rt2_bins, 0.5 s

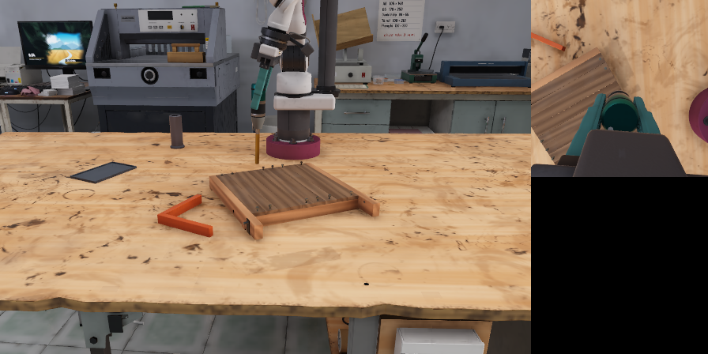R 283 -95 206, -4 -27 -96, -99 17 -1, 35. Camera 1349 -32 384, -94 -4 -33, -4 100 -1

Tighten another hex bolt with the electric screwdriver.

0 123 129 128 138 126 128 174
